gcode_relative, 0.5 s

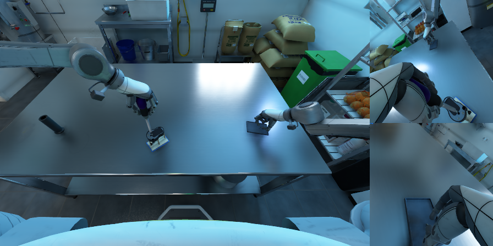R 589 -430 15, -1 5 -100, 79 61 2, 4, tips 17 36 122, 19 65 123, 7 47 80, -11 43 71. L 494 159 245, -1 9 -100, -34 94 9, 21, tips 16 -33 132, 26 -70 134, 8 -70 133, -11 -46 60. Base. Head 0 52. Camera 131 -1 641, 61 0 -79, 0 -100 0

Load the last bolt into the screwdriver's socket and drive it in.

T1 G91 G1 X-0.7 Y0.3 Z-10.4 A0.0 B0.0 C0.0 S4.8
T1 M100 (index) -0.8 1.4 1.4
T2 G91 G1 X0.0 Y-0.3 Z0.8 A0.0 B0.0 C0.0 S6.0
